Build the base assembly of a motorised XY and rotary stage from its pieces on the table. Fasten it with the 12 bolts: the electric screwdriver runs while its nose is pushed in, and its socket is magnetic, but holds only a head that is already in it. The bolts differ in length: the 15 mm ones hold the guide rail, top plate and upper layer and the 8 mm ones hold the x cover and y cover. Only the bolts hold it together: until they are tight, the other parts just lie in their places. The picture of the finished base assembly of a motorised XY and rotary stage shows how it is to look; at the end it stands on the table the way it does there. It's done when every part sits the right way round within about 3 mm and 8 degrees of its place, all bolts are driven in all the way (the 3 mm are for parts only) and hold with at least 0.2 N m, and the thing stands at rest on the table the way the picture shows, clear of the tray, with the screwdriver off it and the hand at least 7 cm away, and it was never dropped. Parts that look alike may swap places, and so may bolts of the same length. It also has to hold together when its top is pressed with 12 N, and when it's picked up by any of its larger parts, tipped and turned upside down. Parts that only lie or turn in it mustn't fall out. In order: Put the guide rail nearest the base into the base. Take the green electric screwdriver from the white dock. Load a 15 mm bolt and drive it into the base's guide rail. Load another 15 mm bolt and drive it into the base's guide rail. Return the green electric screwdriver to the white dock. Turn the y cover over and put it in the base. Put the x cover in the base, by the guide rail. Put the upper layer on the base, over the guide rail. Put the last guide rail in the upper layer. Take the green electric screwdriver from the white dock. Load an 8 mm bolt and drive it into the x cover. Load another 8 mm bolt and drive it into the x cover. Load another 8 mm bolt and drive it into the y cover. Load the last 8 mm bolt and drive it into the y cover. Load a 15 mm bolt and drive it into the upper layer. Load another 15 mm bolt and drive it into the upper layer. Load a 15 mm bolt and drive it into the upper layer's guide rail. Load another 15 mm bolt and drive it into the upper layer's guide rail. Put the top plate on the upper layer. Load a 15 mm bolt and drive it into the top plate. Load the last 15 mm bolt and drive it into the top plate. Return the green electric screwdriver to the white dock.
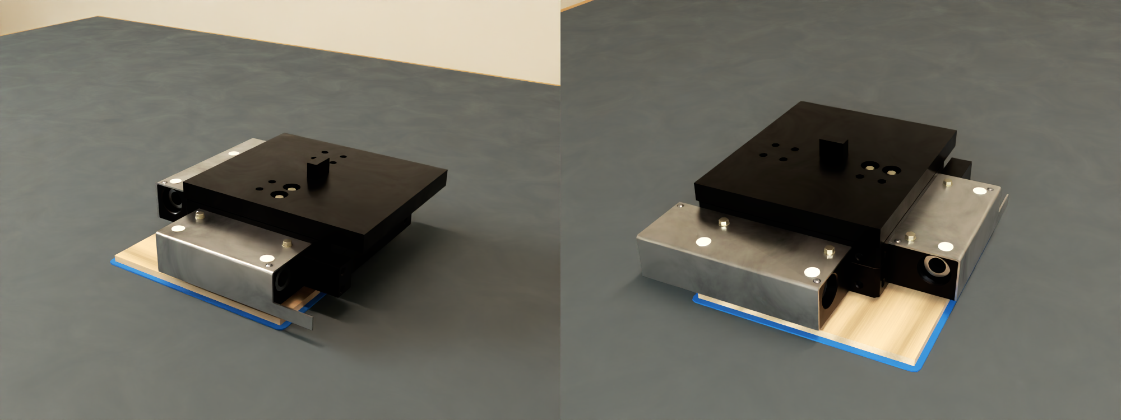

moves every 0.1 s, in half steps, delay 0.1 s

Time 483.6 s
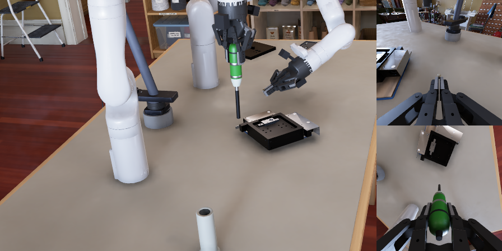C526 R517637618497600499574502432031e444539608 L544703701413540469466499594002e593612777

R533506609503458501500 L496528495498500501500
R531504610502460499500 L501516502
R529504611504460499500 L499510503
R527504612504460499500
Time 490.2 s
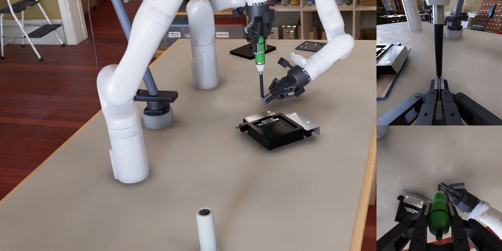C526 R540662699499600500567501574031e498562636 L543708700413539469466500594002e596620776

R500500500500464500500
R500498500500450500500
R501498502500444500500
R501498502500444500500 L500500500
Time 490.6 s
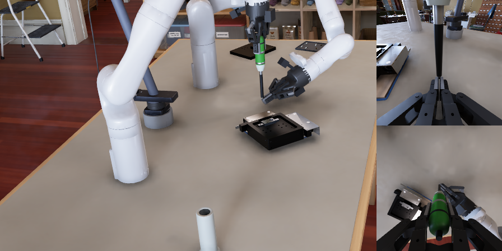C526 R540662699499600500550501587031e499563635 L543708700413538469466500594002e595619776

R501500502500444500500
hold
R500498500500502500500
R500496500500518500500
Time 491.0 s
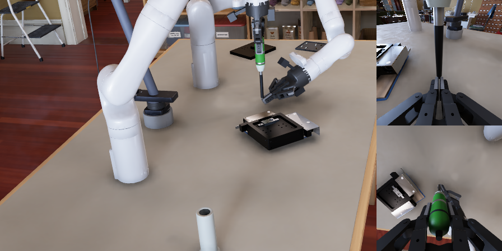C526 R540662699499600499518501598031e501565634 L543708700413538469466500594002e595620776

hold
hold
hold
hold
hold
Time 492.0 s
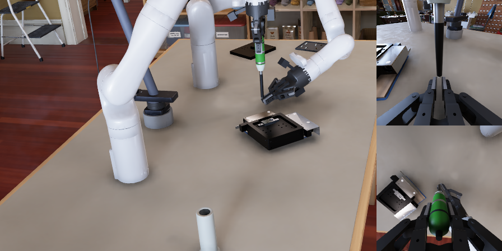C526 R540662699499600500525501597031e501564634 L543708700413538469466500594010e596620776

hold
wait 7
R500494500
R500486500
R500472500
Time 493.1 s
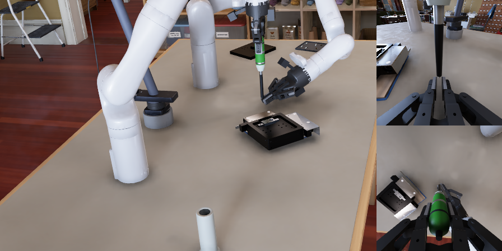C526 R540662699499600499525501597031e501564634 L543708700413538469466500594010e596620776

R500460500
R500460500
R498470501
R498484501
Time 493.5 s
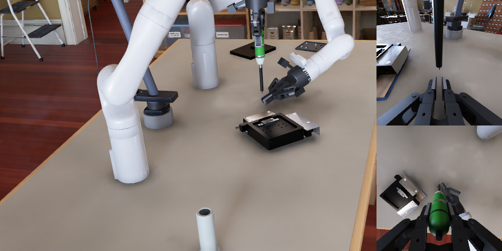C526 R540654699499600500525501597031e499563633 L543708700413538469466500594010e596620776

hold
hold
hold
hold
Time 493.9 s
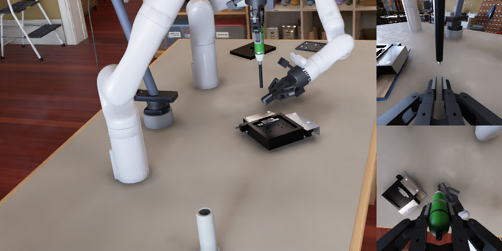C526 R540653699499600500525501597031e499563633 L543708700413538469466500594010e596620776

hold
hold
hold
hold
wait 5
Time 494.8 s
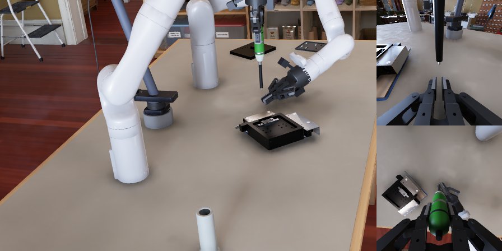C526 R540653699499600500525501597031e499563633 L543708700413538469466500594010e596620776

hold
R500496500 L503500501
R503490497500504500500 L510496503
R505484490500510500500 L520490507
R511480472500520500500 L530478516503498497500
R517480455499530498500 L539468530508498493500
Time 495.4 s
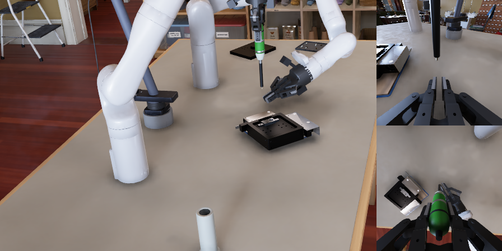C526 R541651697499600499532501595031e498562632 L547706702413539469466500594010e595618777

R526484439499540498500 L546464547513496489500
R529490429500548500500 L550468564518496485500
R530496420500552500500 L552474581523494481500
R529500418500552500500 L553484593524494478500
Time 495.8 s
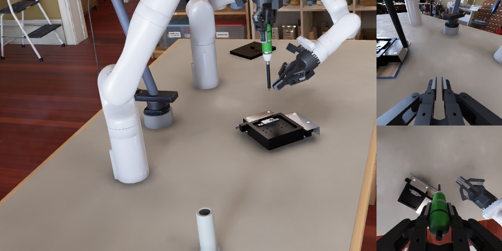C526 R547649682499600499561501580031e495558625 L557699714419552471462492592010e589602783

R528502421500552500500 L552492604524492478500e455422528
R530504422498554501500 L549496607524492478500
R529508425498550501500 L548494608524490478500
R526516432500546500500 L545496607523490476500
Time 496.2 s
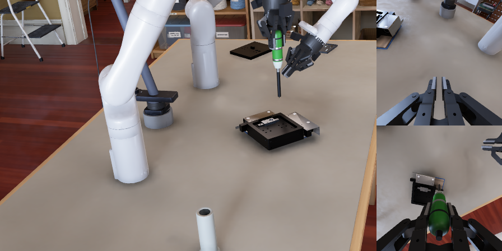C526 R552650668499600499583501555031e493556620 L566698734429566476456485588010e581590788

R518524446499536498500 L547496606523490476500
R512526463499524498500 L549496606523490476500
R504526483500512500500 L549498607522488474500
R502522495 L551496607522488474500
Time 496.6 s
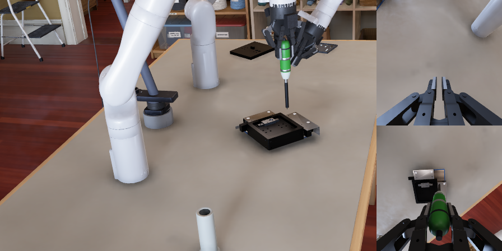C526 R555655658499600500594501535031e493555616 L576697756444581482445480581010e571579793

R500514500 L549496606520488475500
L551498605520488475500
L551500605520486473500
L552498602518486474500
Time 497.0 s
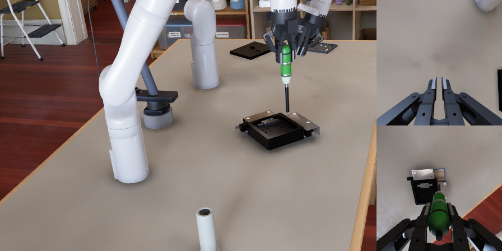C526 R555658658499600500594501534031e494556616 L588697781462592491433480571010e561570798

L551494605517486472500
L549492607517486472500
L548492608515486473500
L548494610515486473500
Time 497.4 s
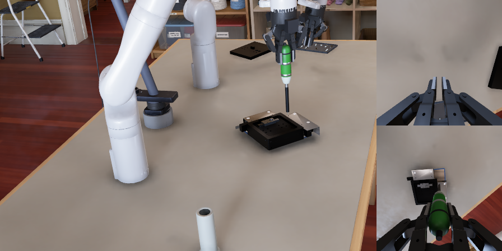C526 R555658658499600500594501534031e493556616 L598696803481598499423485562010e553566802

L549502606515484471500
L548512599513484472500
R500498500500502500500 L540526583512488474500
L531536563509490479500
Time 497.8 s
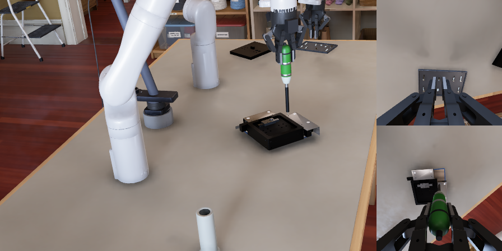C526 R555657658499600500594501534031e493556616 L607697822497600506415494553010e550565806

L519542538505494485500
L508540521503496492500
L502534506
L502528495
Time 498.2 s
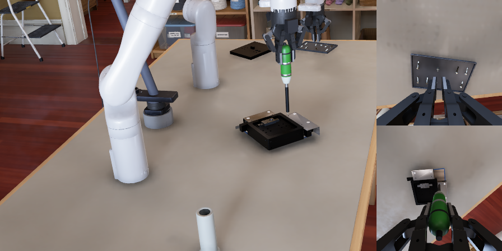C526 R555657658499600500594501533031e493556616 L610705830505599510413500549010e551569810

L500518496
L499510498
hold
hold
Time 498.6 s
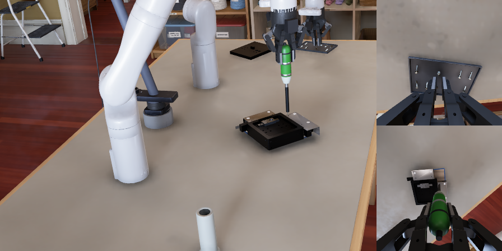C526 R555657658499600500594501533031e493556616 L610708829506599510413500549010e554570810

hold
hold
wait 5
R501500502
R501502502
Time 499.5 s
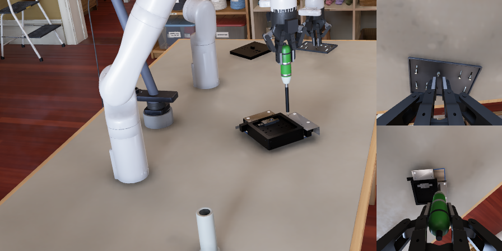C526 R555657658499600500594501533031e493556616 L610708829506599510413500549010e554570810

R501506502
R500506500
R500506500
R500504500
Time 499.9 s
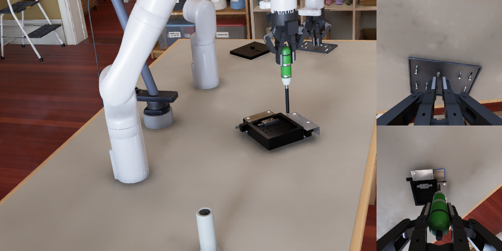C526 R555659658499600500594501533031e494556616 L610708829506599510413500549010e554570810

R500504500
R500506500
R502508499
hold
hold
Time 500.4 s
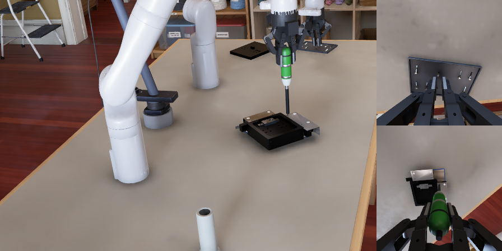C526 R556659658499600500594501533031e494556616 L610708829506599510413500549010e554570810

R500506500
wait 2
R500504500
R500500500
R500494500
hold
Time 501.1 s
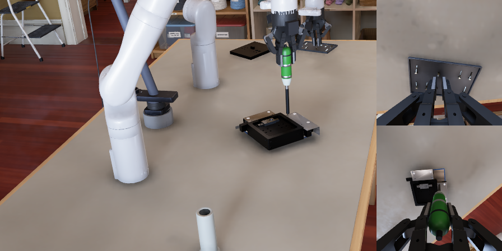C526 R556659658499600500594501533031e494556616 L610708829506599510413500549010e554570810

R501496497
R501498497
R502500499
R500502500
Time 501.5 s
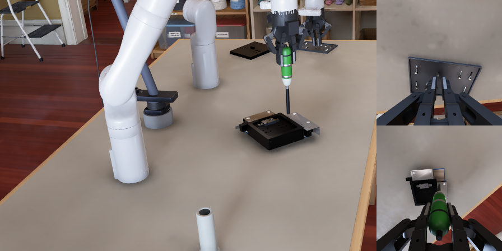C526 R556659658499600500594501533031e494556616 L610708829506599510413500549010e554570810

R500504500
R500506500
hold
hold
R498506501
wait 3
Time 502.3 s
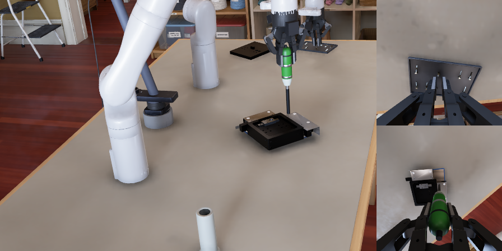C526 R556659658499600500594501533031e494556616 L610708829506599510413500549010e554570810

R500504500
R500498500
R500494500
R499494503
hold
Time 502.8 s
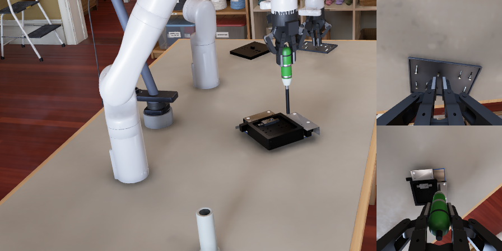C526 R556659658499600500594501533031e494556616 L610708829506599510413500549010e554570810

R501498502
hold
R500504500
R500506500
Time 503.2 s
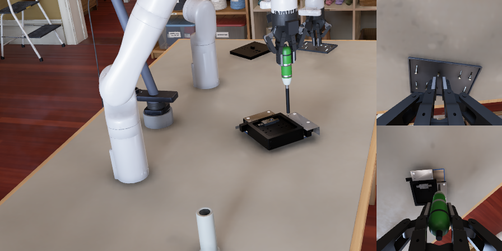C526 R556659659499600500594501533031e494556616 L610708829506599510413500549010e554570810

R500506500
R500504500
hold
hold
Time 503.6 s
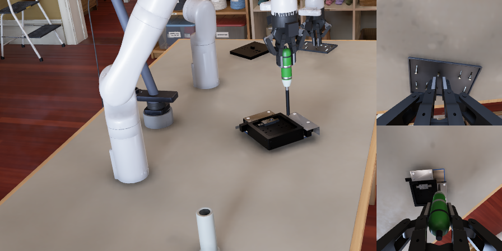C526 R556660658499600500594501533031e495556616 L610708829506599510413500549010e554570810

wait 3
R500502500
R500508500
R500514500
R500518500
R500516500
R500516500
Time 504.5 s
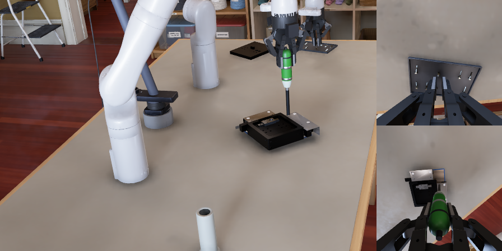C526 R556661659499600500594501533031e495557616 L610708829506599510413500549010e554570810

hold
hold
hold
hold
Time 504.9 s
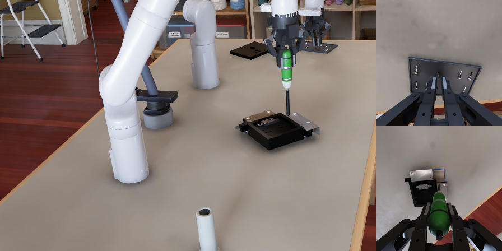C526 R556661659499600499594501533031e495557616 L610708829506599510413500549010e554570810

hold
hold
R497516499
L500502500
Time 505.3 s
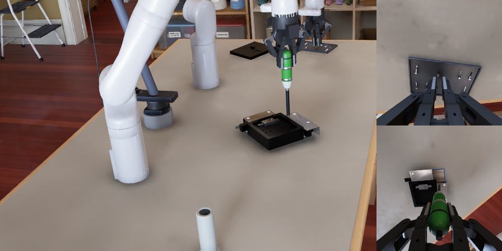C526 R556662659499600499594501533031e495557616 L610708829506599510413500549010e554570810

L503506501
L503510503
L505510502
R500516500 L503508501
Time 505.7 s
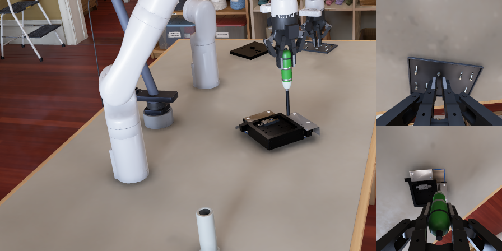C526 R556662659499600499594501533031e495557616 L610709829506599510413500549010e555572811

L502508499
L500508500
R497516499 L499506498
L500504500
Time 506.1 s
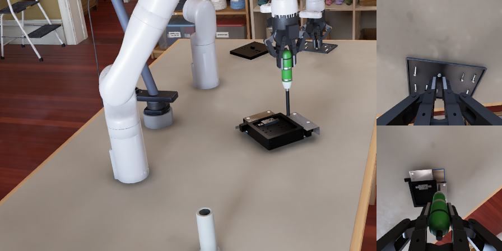C526 R556662659499600499594501533031e495557617 L611711829506599510413500549010e555572811

hold
hold
R499516498
hold
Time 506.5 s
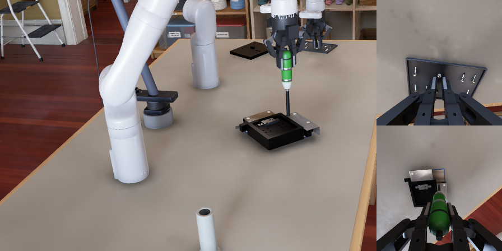C526 R556662659499600499594501533031e495557616 L611711829506599510413500549010e555572811

hold
L500504500500500500490
R497516499
hold
